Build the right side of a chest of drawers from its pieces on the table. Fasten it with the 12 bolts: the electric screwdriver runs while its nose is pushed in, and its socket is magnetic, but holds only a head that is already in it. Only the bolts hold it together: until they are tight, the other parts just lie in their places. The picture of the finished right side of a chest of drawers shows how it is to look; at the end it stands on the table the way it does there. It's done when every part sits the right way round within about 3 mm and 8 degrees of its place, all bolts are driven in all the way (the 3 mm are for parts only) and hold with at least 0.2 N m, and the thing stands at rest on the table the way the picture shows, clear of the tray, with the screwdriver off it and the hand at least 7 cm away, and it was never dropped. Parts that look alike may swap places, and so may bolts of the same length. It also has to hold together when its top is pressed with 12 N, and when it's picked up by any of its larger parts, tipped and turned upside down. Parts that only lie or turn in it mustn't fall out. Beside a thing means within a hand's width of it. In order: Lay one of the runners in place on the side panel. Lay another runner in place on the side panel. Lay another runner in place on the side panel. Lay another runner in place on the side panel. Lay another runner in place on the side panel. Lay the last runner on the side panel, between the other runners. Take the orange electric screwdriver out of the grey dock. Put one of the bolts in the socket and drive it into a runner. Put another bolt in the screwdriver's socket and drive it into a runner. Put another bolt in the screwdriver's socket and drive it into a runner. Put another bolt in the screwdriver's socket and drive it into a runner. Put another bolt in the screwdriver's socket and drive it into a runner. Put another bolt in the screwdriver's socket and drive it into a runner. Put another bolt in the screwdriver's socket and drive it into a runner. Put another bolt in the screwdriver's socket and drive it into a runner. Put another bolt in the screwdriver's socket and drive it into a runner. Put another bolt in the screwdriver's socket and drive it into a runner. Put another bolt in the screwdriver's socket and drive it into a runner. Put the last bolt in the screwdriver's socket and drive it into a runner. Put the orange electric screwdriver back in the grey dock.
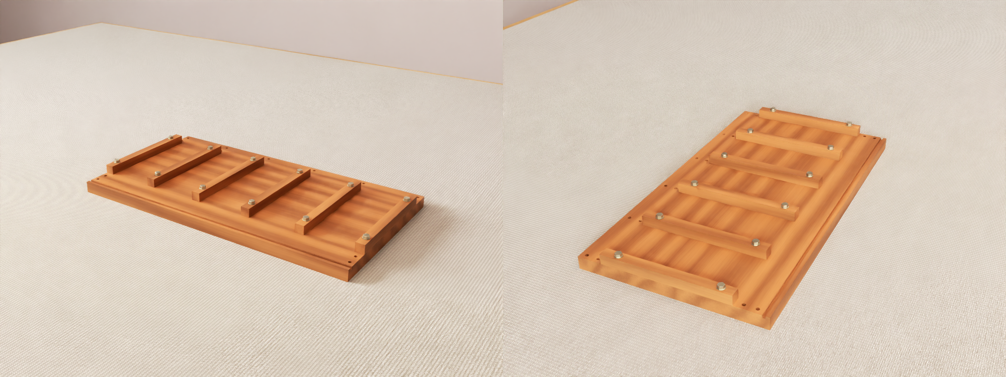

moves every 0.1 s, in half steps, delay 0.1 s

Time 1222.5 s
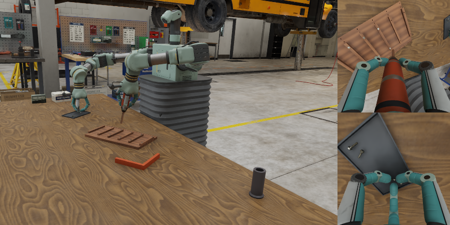C515 R365626679500600500495500600013t500485632i512507632m488507632e385551745 L448589582476592532415464538025t500521645i518490645m482489645e532523567

R512484497500594500500m499500500
R514488495500606500500
R514490495500612500500
R514492495500610500500
R512492495500604500500
